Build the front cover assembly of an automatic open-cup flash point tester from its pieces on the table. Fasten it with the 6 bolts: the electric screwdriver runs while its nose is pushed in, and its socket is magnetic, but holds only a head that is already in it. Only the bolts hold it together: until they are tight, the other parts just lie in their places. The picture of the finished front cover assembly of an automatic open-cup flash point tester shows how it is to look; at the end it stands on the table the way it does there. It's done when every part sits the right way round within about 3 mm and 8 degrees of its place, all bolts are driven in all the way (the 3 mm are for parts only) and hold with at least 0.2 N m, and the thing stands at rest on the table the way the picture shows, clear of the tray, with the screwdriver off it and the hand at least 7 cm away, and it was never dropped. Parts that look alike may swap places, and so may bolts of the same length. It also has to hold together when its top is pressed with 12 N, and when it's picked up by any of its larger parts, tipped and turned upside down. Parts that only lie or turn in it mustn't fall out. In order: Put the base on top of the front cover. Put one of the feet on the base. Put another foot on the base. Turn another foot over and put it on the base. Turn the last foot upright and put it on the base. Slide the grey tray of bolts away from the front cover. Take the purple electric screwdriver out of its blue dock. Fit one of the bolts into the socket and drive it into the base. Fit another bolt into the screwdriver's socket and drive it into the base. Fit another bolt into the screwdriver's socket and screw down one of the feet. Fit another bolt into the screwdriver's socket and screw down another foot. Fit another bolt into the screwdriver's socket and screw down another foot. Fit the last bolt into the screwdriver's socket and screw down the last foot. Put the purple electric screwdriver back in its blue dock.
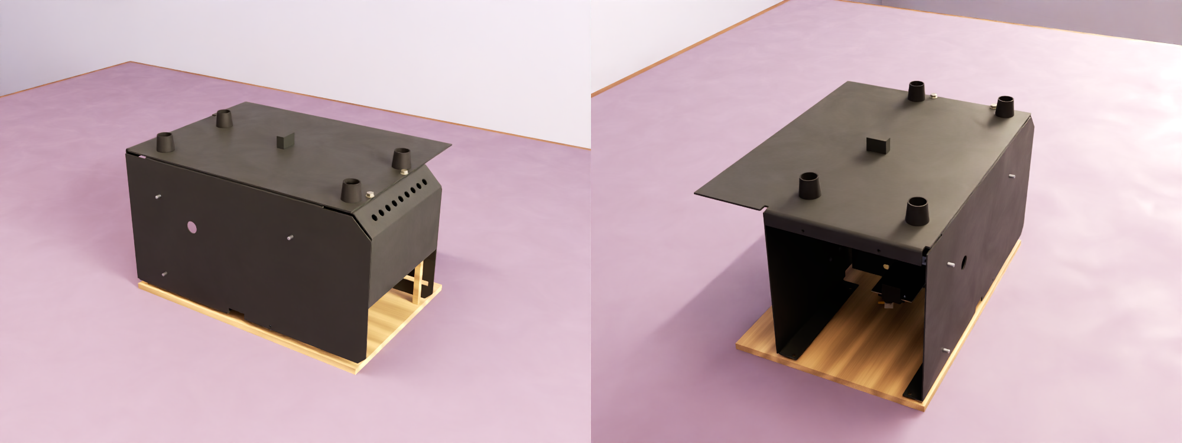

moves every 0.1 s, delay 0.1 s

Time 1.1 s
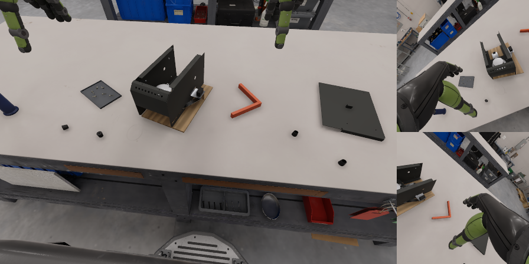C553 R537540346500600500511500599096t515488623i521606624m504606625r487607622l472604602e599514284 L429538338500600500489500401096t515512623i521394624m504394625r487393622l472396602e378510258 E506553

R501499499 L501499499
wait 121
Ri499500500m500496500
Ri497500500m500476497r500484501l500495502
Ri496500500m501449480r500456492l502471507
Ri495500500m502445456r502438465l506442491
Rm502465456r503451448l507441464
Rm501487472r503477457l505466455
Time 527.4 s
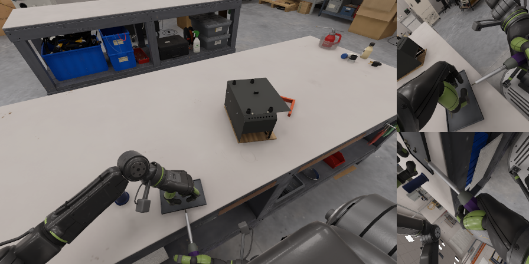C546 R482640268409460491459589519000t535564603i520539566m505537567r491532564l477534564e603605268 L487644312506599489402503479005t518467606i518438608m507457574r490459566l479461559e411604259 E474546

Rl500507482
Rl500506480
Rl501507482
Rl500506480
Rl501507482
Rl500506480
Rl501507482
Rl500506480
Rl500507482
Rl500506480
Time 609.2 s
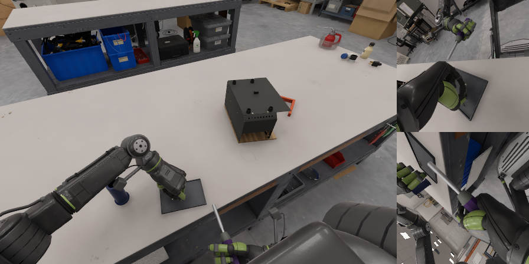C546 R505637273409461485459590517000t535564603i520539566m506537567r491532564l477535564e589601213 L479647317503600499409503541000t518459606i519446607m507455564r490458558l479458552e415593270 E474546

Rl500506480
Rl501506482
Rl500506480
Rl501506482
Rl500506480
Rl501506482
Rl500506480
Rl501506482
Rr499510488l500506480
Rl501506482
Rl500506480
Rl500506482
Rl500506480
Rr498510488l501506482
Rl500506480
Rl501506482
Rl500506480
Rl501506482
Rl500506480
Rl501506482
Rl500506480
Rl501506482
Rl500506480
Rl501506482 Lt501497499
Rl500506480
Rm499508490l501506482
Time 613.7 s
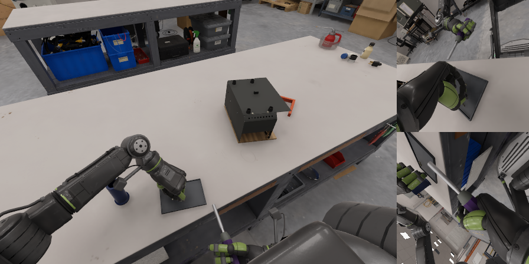C546 R505637273409461485459590517000t535564603i520539566m505537567r491532564l477535564e588601213 L479646317504600499408504540000t518459606i519446607m507455564r490458558l479458552e415594270 E474546

R479500493500502499500l500506482e494503498 L506491493498489500500
R473502491l500506480e498503502 L507495493497486500500
R470503490501502499500l501506482e499504504 L507499494496483500500
R469503491501503499500l500506480e499506506 L507500495496482500500
R470503492500503499500l501506482 L507501494497482500500
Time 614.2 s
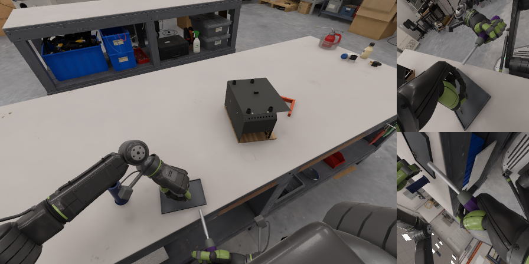C546 R490639269409461489460590519000t535564603i520539566m506537567r491532564l477535564e586604214 L483644314504600494401505512000t518459606i519446607m507455564r490458558l479458552e411596266 E474546

R474503492e491507501 L507502494497483500500
R480503495500501499500l501506481e496506505 L507502494497483500500
R489505501500501499500l501506482e501507510 L507503495497483500500
R495505504l500505481 L505504496497486500500
Rl501504482 L503507497498492500500
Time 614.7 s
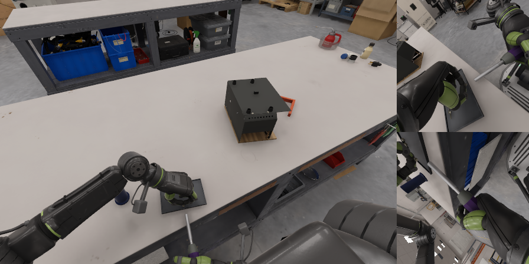C546 R481641268408461491460590519000t535564603i520539566m506537567r491532564l477535564e584608217 L487646311507599490402504481000t518459606i519446607m507455564r490458558l479458552e408600261 E474546

L501507498500497500500
L500504499
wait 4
Ri500508491
hold
hold
hold
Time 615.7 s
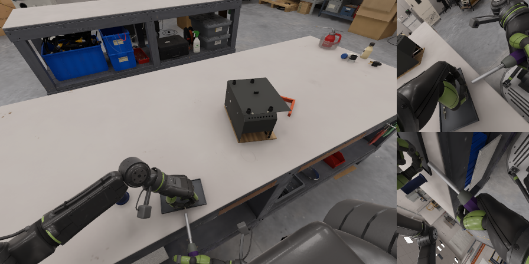C546 R481641268408462491460590519000t535564603i520539566m506537567r491532564l477535564e584608217 L487648311507599490402504478000t518459606i519446607m507455564r490458558l479458552e408601260 E474546

hold
L500501500499500500500
L501504500
L501505499
L501504499
L500503499
hold
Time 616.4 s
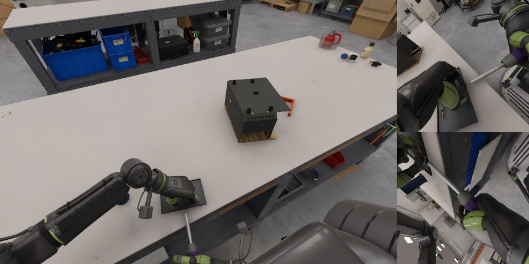C546 R481641268408462491460590519000t535564603i520539566m506537567r491532564l477535564e584608217 L488650310507599489402504478000t518459606i519446607m507455564r490458558l479458552e409602260 E474546

hold
Rr498510488
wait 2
Lt501496498i501505497r499499499
L500502499l500500499
L500503499m500500499
Lr500500499
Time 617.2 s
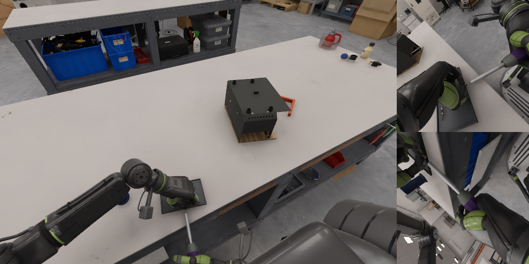C546 R481641268408462491460590519000t535564603i520539566m505537567r491532564l477535564e584608217 L488650311507599489402504478000t519459605i520446607m507455564r490457557l478458551e409602260 E474546

Ri501507491
Li500505497
hold
hold
hold
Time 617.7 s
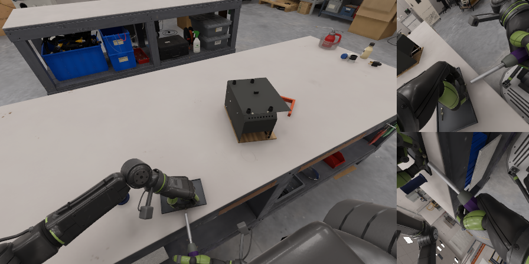C546 R481641268408462491460590519000t535564603i520539566m506537567r491532564l477535564e584608217 L488650311507599489402504478000t518459605i519446607m507455563r490457556l478458551e409602260 E474546

Lt501495498
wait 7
R500500501
R502500504
R503500506r499510487
R502500506
R500500505
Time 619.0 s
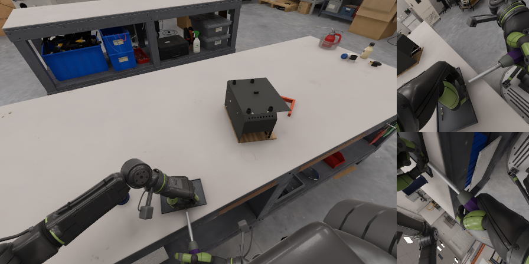C546 R482642270408462491461590519000t535564603i520539566m506537567r491532564l477535564e585608218 L488650311507599489402504478000t518459605i519446607m507455563r490457556l478458551e409602260 E474546

R499499503
R499499502
R499499502
R499499502
R499499502
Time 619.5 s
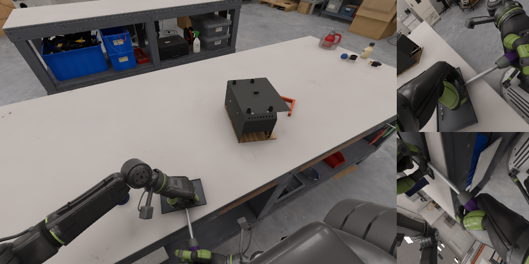C546 R482642272408462491460590519000t535564603i520539566m506537567r491532564l477535564e584609219 L488650311507599489402504478000t518459605i519446607m507455563r490457556l478458551e409602260 E474546

R499499503
R499499504
R499499506
R498500509
R497500510
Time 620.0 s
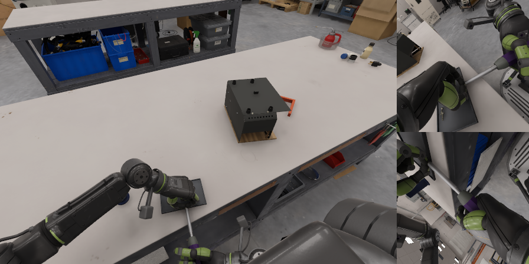C546 R482642273408462491461590519000t535564603i520539566m505537567r491532564l477535564e584610220 L488650311507599489402504478000t518459605i519446607m507455563r490457556l478458551e409602260 E474546

Rl500506481
Rl501506482
Rl500506481
Rl501506482
Rl500505481
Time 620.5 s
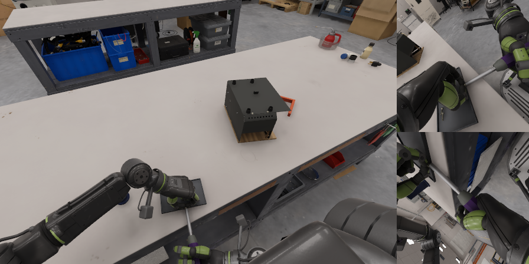C546 R481642274408461492461590518000t535564603i520539566m505537567r491532564l476535564e584611221 L488650311507599489402505478000t517459605i519446607m507455563r490457556l478458551e409602260 E474546

Rl501506482
R500499503l501506481
R501499500l501506482
R501498499r499510488l501506481
R500498499l501506482
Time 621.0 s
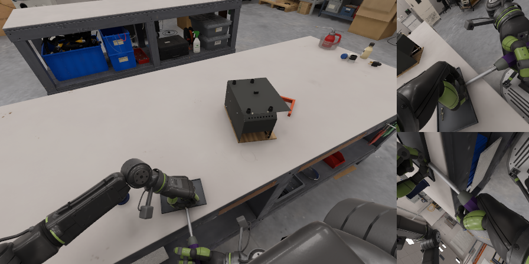C546 R482642273408462492461590518000t535564603i520539566m505537567r491532564l477535564e584610220 L488650311507599489402505478000t517459605i519446607m507455563r490457556l478458551e409602260 E474546

R500499499l500505481
R500499499l501506482
Ri500508491l500505481
hold
Rr498510488l501505481
Rl502504482
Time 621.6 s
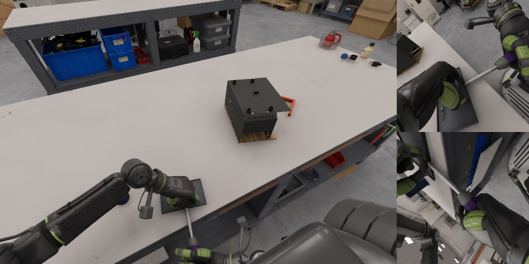C546 R482642272408462491461590519000t535564603i520539566m505537567r491532564l477535564e584610219 L488650311507599489402505478000t518459605i519446607m507455563r490457556l478458551e409602260 E474546

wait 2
R500499499l500506482
R500499498l500506480
Rl500506482
Rl500506481
Rl501506482
Rl500506481
Rl501506482
Ri501507491l500506480 Lt501496499
Rl501506482 Lt501497499i501504498
Rl500506480 Lt501498500i501503499
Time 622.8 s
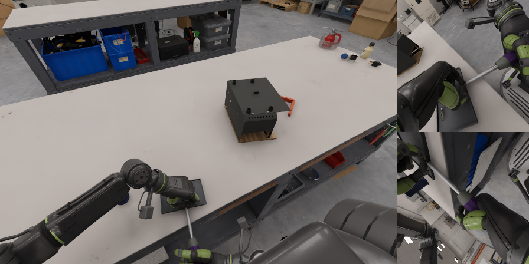C546 R482642272408462491460590519000t535564603i520539566m505537567r491532564l477535564e584610219 L488650311507599489402505478000t518459605i519446607m507455563r490457556l478458551e409602260 E474546

Rl501506482 Lm500500501r500500501l500500501
Rl500506480 Lm500500502l500501502
Rl501506482 Lt500499500i500502499m500500503r500501502
Rl500506480 Lr500501502l501501502
Rl501506482 Lm500501502r500501502
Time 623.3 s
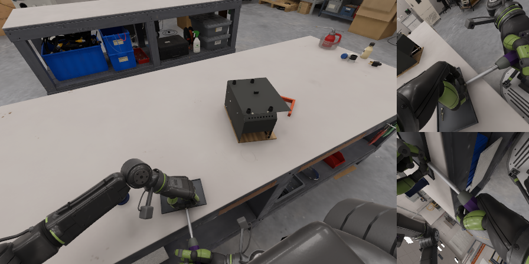C546 R482642272408462491460590519000t535564603i520539566m505537567r491532564l477535564e584610219 L488650311507599489402505478000t518459605i519446607m507455565r490458558l478459553e409602260 E474546

R500499499l500506480 Li500502500m500501502r500500502l501500502
R500499497l501506482
R501499494r499511488l500506480 Lm500500502r500500501l500500501
R502499492l501506482
R502499491l500506480
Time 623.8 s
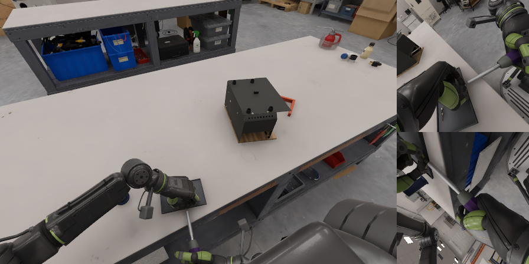C546 R483642270408462491461590519000t535564603i520539566m505537567r491532564l477535564e585609218 L488650311507599489402505478000t518459606i519446607m507456568r490458560l479460555e409602260 E474546

R501498494m499508490l501506482
Rl500506480 Lr500500501
Rl501506482
Rl500506480
Rl501506482
Rl500506480 Ll500500501
Rl501506482
Rl500506480
Rl501506482
Rl500506480
Rl501506482
Rl500506480
Rl501506482
Rl500506480 L499501499t501497499i501503498r500500499l501500499
